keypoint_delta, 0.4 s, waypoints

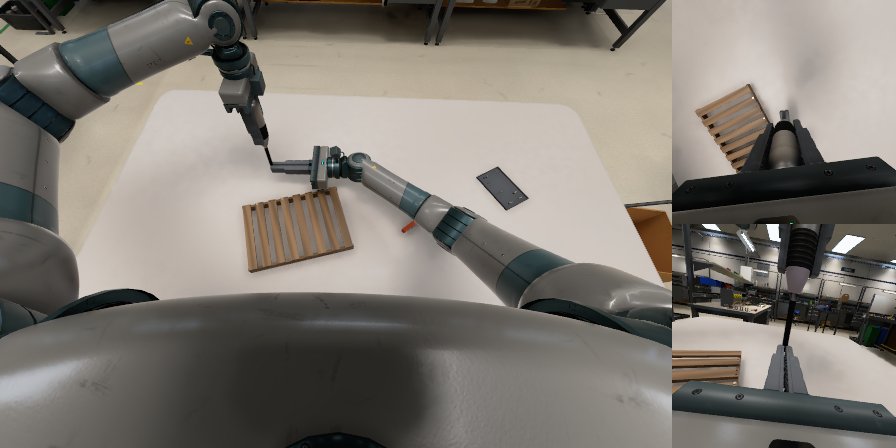R -188 618 478, -100 7 6, 6 -1 100, 3. L -197 480 479, 0 100 0, 5 0 100, 36. Base. Camera 709, 0 91 42, 100 0 0

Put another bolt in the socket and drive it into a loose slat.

R500499499500497496500497505 L500496499498501465502501535 B500500500
